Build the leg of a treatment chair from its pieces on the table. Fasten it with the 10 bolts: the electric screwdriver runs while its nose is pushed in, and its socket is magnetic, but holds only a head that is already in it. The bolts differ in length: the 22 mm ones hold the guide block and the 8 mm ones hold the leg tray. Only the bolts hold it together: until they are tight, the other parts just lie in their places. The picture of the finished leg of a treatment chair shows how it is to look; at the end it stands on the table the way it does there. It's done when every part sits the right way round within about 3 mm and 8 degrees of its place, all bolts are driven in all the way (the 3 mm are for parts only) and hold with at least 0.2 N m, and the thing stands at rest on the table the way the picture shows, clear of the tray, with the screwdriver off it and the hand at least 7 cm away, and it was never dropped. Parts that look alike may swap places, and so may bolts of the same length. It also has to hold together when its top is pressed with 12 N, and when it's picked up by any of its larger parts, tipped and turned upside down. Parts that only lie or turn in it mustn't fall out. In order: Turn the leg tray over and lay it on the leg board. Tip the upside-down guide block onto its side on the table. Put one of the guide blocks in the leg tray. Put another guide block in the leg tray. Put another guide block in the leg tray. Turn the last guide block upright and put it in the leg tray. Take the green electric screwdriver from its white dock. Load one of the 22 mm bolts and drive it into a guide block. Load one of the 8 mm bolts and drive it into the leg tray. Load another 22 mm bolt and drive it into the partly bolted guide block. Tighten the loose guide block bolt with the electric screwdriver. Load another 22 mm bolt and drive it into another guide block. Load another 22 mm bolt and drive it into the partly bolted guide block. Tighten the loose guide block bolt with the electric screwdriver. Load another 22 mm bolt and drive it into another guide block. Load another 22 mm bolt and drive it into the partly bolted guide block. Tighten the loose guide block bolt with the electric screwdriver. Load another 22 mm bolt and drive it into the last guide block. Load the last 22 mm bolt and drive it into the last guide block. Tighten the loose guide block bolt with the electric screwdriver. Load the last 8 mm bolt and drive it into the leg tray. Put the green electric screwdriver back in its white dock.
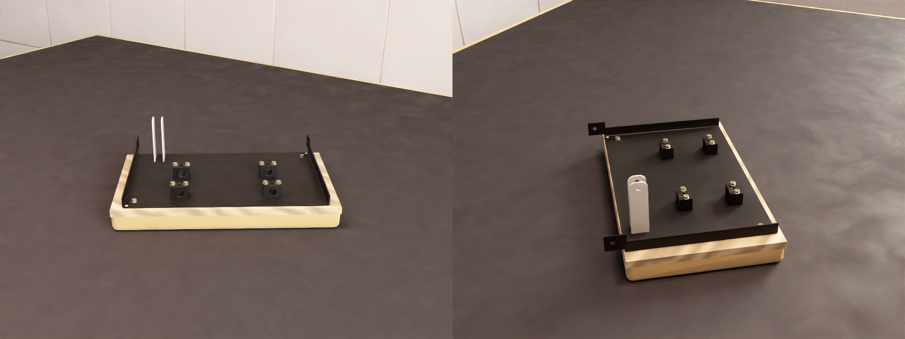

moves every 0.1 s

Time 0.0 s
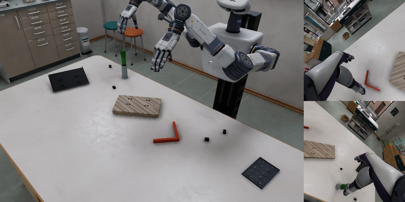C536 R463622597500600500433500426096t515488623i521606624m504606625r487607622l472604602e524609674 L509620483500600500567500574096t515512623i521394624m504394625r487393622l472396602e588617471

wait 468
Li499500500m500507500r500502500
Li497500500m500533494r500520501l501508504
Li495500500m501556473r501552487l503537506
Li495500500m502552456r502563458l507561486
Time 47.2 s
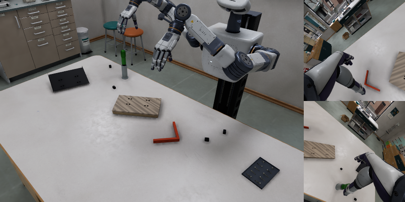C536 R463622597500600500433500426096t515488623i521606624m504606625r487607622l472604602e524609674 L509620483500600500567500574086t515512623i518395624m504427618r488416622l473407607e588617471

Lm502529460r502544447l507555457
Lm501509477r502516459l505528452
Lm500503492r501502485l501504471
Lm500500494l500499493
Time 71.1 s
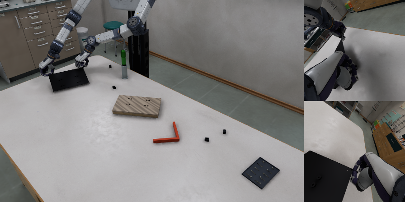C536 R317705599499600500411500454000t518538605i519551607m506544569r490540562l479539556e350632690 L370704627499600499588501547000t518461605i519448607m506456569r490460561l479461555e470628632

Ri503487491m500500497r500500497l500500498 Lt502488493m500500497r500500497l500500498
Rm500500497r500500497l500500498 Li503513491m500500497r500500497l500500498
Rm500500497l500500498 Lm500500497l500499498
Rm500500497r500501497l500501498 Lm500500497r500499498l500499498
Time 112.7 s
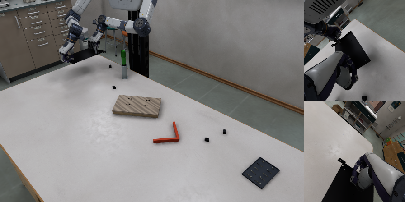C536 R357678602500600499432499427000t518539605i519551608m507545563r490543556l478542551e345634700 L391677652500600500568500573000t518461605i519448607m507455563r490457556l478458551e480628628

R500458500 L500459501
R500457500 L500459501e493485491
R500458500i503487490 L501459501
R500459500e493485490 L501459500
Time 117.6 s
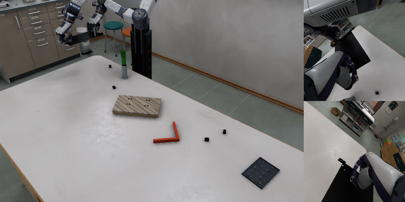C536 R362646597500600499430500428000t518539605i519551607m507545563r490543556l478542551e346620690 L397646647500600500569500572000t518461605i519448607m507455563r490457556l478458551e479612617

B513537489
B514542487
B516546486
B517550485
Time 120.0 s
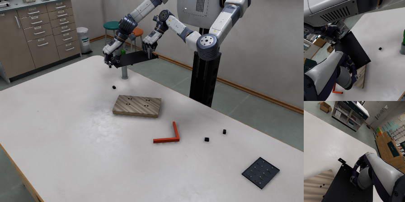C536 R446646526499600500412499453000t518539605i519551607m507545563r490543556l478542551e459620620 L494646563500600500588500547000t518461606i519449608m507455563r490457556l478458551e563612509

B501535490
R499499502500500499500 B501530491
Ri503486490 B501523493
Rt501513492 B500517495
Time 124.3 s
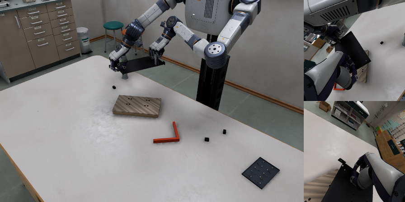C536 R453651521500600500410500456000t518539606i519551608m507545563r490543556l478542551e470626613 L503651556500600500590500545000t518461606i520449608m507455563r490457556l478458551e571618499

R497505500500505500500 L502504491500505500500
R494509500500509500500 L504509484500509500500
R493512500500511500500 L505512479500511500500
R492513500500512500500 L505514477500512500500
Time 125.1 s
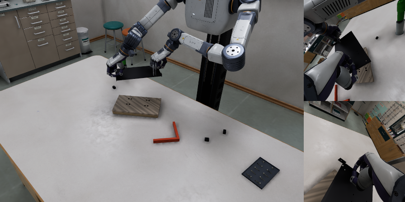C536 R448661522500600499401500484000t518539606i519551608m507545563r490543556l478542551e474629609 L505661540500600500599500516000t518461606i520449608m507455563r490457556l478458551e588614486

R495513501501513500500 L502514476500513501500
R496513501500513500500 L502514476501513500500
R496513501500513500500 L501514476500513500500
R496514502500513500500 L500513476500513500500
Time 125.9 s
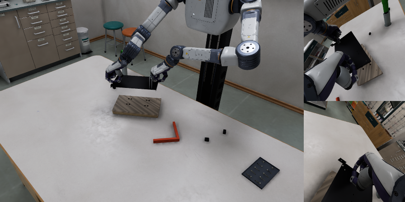C536 R445671523499600500401499514000t518539606i519551608m507545563r490543556l478542551e480632602 L505671524500600500599500486000t518461606i520449608m507455563r490457556l478458551e600608478

hold
L500499500
hold
R501499500
R501501500 L501501500
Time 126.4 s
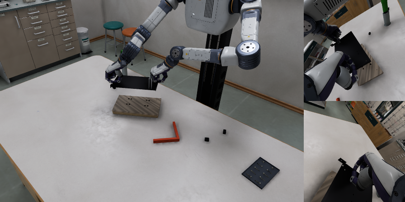C536 R445671523500600500401500515000t518539606i519551608m507545563r490543556l478542551e480632602 L505671523500600500599500485000t518461606i520449608m507455563r490457556l478458551e600608478

R501507500e498506500 L501507500
R500515500e497515500 L500515501
R500523500e498525500 L500524501e499523498
R499528500e499530500 L499528500e499526498
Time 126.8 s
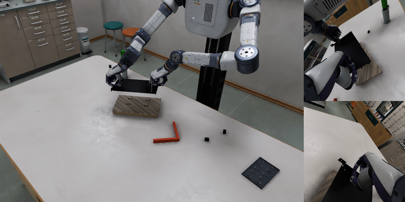C536 R445677523500600500401500515000t518539606i519551608m507545563r490543556l478542551e480637602 L505677523500600500599500486000t518461606i520449608m507455563r490457556l478458551e600613478

R500530500e499532500 L500530500e500529499
R501529500e498531500 L501529500e500530499
R501524500e497528499 L501524501e500526498
R500516500e497521499 L500516500
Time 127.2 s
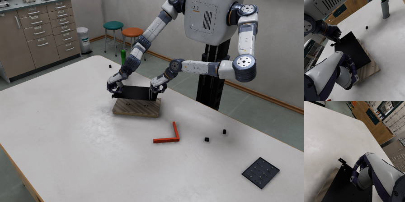C536 R445689523500600500401500514000t518539606i519551608m507545563r490543556l478542551e480648602 L505689523500600500599500486000t518461606i520449608m507455563r490457556l478458551e600624479

R500507500 L500507500
L500501500
hold
hold
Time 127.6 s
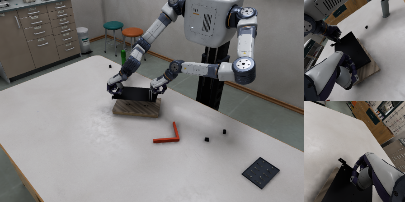C536 R445690523500600500401500514000t518539606i519551608m507545563r490543556l478542551e480651602 L505690523500600500599500486000t518461606i520449608m507455563r490457556l478458551e600627478

hold
hold
R500501500 L500501500
R500504500 L501504500
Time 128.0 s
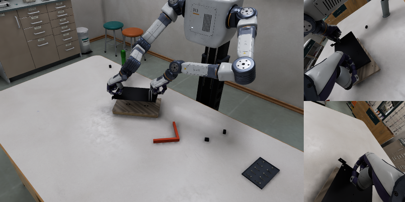C536 R445691523500600500401500514000t518539606i519551608m507545563r490543556l478542551e480651602 L505691523500600500599500486000t518461606i520449608m507455563r490457556l478458551e600627478

R500508501 L501509501
R500514501 L500515500
R500519501i503487489 L500519500
R500521500 L500521500e500509504
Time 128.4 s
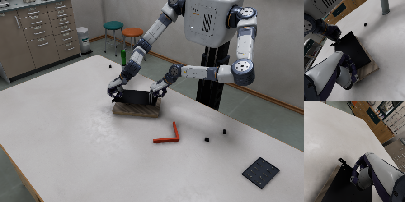C536 R445697523500600500401500514000t518539606i519551608m507545563r490543556l478542551e481652602 L505697523500600500599500486000t518461606i520449608m507455563r490457556l478458551e600630479

R500520500 L500521500
R500520500 L500521500500500501500
R500520500 L501520500
R500515500 L501516500
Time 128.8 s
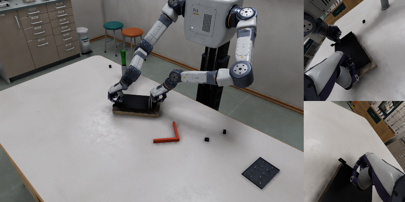C536 R445705523500600500401500514000t518539606i519551608m507545563r490543556l478542551e483654602 L505705523499600500599501486000t518461606i520449608m507455563r490457556l478458551e600634481

R500510501 L501511500
R500504500 L500505500
hold
hold
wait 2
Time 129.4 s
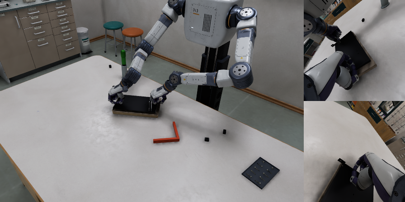C536 R445707523500600500401500514000t518539606i519551608m507545563r490543556l478542551e484655602 L505707523499600500599501485000t518461606i520449608m507455563r490457556l478458551e600635482

hold
R500499501
hold
hold
hold
hold
hold
hold
hold
hold
hold
hold
hold
Rt502513492
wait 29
R500500499501500500500 L500500501501500500500
R500501499504499500500 L500500502504499499500
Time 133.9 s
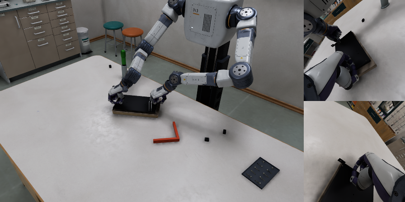C536 R445707523500600501401500514000t518539606i519551608m507545563r490543556l478542551e484655602 L505707523499600501599501486000t518461606i520449608m507455563r490457556l478458551e600635482

R500502498505499500500 L500501501505498499500
L500501500
R500501499
hold
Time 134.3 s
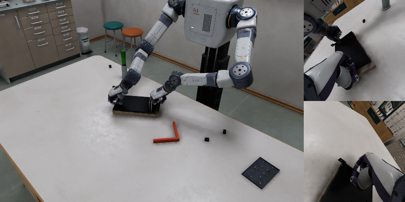C536 R445708522500600505401499514000t518539606i519551608m507545563r490543556l478542551e485654599 L505708524500600505599501487000t518461606i520449608m507455563r490457556l478458551e600635482

L501501500
R501500500
L501501501
R500500501
L500501502
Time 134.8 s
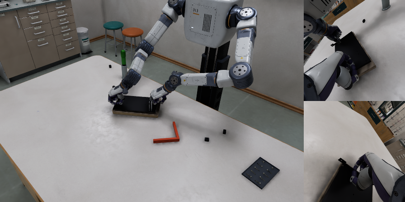C536 R445708523500600504401499514000t518539606i519551608m507545563r490543556l478542551e485654599 L505708524500600505599501487000t518461606i520449608m507455563r490457556l478458551e600636482

R499500501 L499501501
hold
R499500500 L499501500i503514488
R499500499
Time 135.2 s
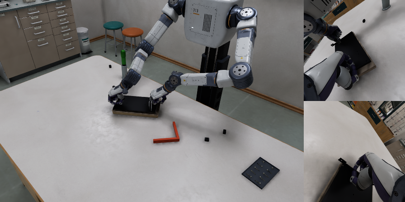C536 R445708523500600505401499514000t518539606i519551608m507545563r490543556l478542551e485654599 L505708524500600505599501487000t518461606i520449608m507455563r490457556l478458551e600636483

R500500498 L500501499
hold
R501500499 L501501499
L501501500
R501500500
R501500501 L501501501
R500500501 L500502501
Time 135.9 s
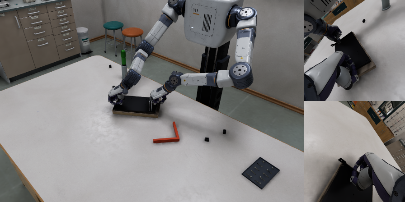C536 R445708523500600504401499514000t518539606i519551608m507545563r490543556l478542551e485654599 L505708524500600505599501487000t518461606i519449607m507455563r490457556l478458551e600636482

R500501501
hold
R500501500
hold
hold
L500502500
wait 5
R500501499 L500501500
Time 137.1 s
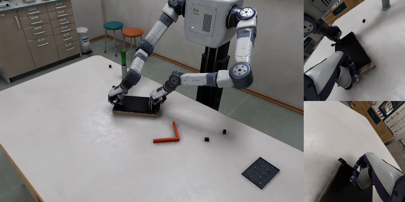C536 R445708523500600504401499514000t518539606i519551608m507545563r490543556l478542551e485654599 L505708524500600505599501487000t518461606i519449607m507455563r490457556l478458551e600636483

R500502499
L501501500
R501501500
R501501501 L501501501
R500501501
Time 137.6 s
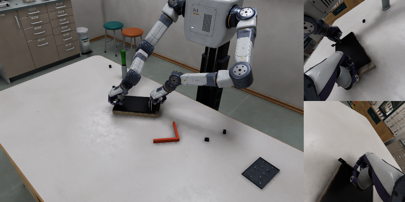C536 R445709523500600504401499514000t518539606i519551608m507545563r490543556l478542551e485654599 L505708524500600505599501487000t518461606i519449607m507455563r490457556l478458551e600636482

L500501501
R499501501
R499501500 L499501501
R499502500 L499501500
R500501499 L500501500
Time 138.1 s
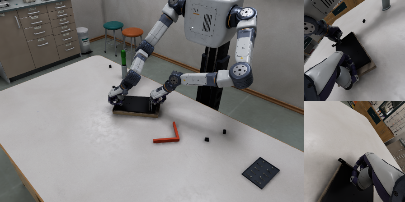C536 R445709523500600505401499514000t518539606i519551608m507545563r490543556l478542551e485654599 L505707524500600505599501487000t518461606i519449607m507455563r490457556l478458551e600635482

R500501499
R500501499 L501501500
R501501500
R501501500 L501500500
R501502501 L501501501
hold
R500502501 L500501502
Rt502513493
R499501501 L500501501
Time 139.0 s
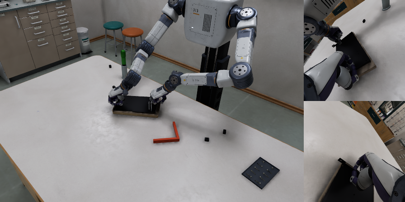C536 R445710523500600505401499514000t518539606i519551607m507545563r490543556l478542551e485654599 L505707524500600505599501487000t518461606i519449607m507455563r490457556l478458551e600635482

R499502500
L500501500
R500501500
R500501500
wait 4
Re540525491 Le521545526
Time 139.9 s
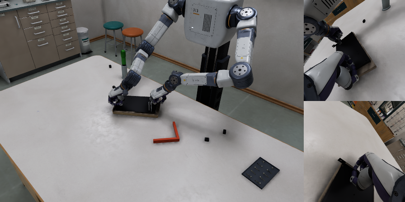C536 R445710523500600505401499514000t518539606i519551607m507545563r490543556l478542551e485654599 L505707524500600505599501487000t518461606i519449607m507455563r490457556l478458551e600635482

hold
Li503514489
R501502502501500500500
R500501501 L500501500
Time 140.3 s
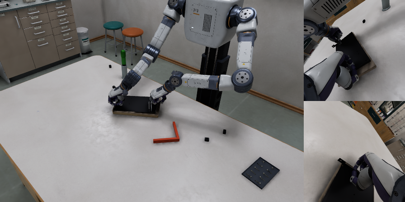C536 R445710522500600505401500513000t518539606i519551607m507545563r490543556l478542551e495660597 L505707524500600505599501487000t518461606i519449607m507455563r490457556l478458551e605647489

hold
hold
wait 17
R500498501501500502500 L501501500501501501500
R501495501501500504500 L501502499502501503500
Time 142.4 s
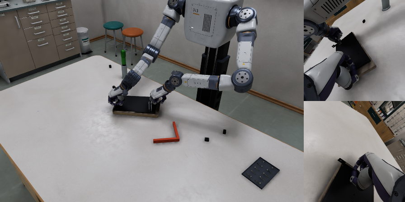C536 R445710522500600505401499513000t518539606i519551607m507545563r490543556l478542551e495660597 L505707524500600505599501487000t518461606i519449607m507455563r490457556l478458551e605647489

R501494500 L501502499501500504500
R500496500501500502500 L501502499
R500498499 L500499499500500501500
L501499499
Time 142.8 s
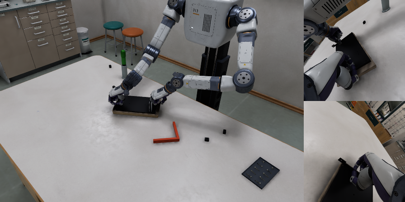C536 R445709523496600507401496513000t518539606i519551608m507545563r490543556l478542551e496660597 L505708524497600506599504487000t518461606i519449608m507455563r490457556l478458551e607647489

R501499499
R501499500t502513492 L501499500
R501499501
L501499501
R500499502 L500499502
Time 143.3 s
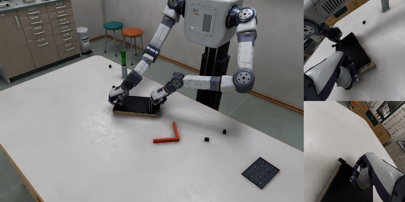C536 R445709523496600506401495513000t518539606i519551608m507545563r490543556l478542551e496661597 L505708524497600507599504487000t518461606i519449608m507455563r490457556l478458551e607647489

R499499501
R498500500 L499499500
hold
R499499498 L499500499
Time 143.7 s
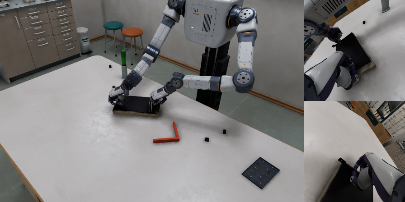C536 R445709523496600507401496513000t518539606i519551607m507545563r490543556l478542551e496660597 L505708524497600507599504487000t518461606i519449608m507455563r490457556l478458551e607647489

L500500498
R500499498 L501500498
R501499499 L502499499
R502499500 L502499501
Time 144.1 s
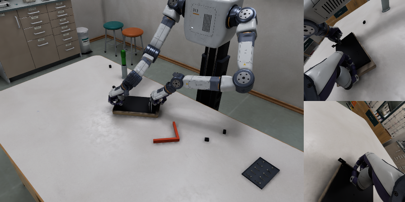C536 R444709522496600507401495513000t518539606i519551607m507545563r490543556l478542551e496660596 L505709523497600507599504487000t518461606i519449608m507455563r490457556l478458551e607647489

R502499501 L502500501
R501500502 L501500502
R500500503
hold
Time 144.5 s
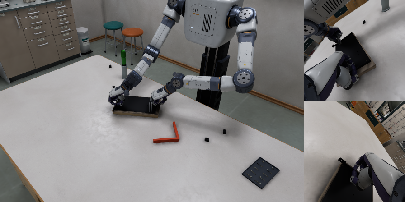C536 R445709522496600506401495513000t518539606i519551607m507545563r490543556l478542551e496661597 L505709524497600506599504487000t518461606i519449608m507455563r490457556l478458551e607647489

R499499501 L500499501
R499499499 L500499500
hold
R500499499
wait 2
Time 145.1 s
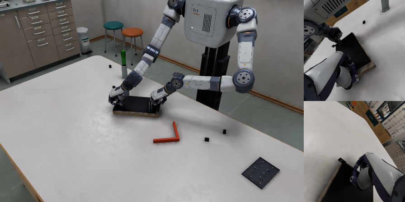C536 R445709523496600507401495513000t518539606i519551607m507545563r490543556l478542551e496661596 L505709524497600507599504487000t518461606i519449608m507455563r490457556l478458551e607647489

Lt501486491
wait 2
L500500500t502486491i503514489
R500500500 L500501499
R500501500
R500502500 L501502500
R501503500 L501502500
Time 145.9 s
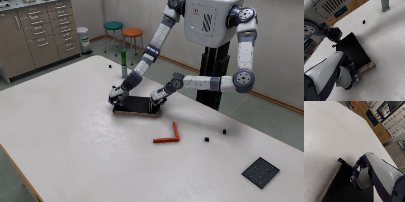C536 R445710523496600506401495513000t518539606i519551607m507545563r490543556l478542551e496661596 L505709524497600507599504487000t518461606i519449608m507455563r490457556l478458551e607648489

R500503500i503487490 L501502501
R500505501t502515492i503488492 L501503501t502485491i503513491
R500504501 L500502501
R499503501
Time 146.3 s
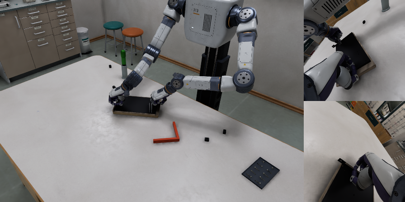C536 R445710522496600506401495513000t518540606i520550606m507545563r490543556l478542551e496660596 L505709524496600506599505487000t518459606i519450607m507455563r489457555l479458551e607648489

L499502500
Ri503487491
R499503500 L499502499
L500502499
R500503500t502515491
L501502499
R501503501 L501501500
hold
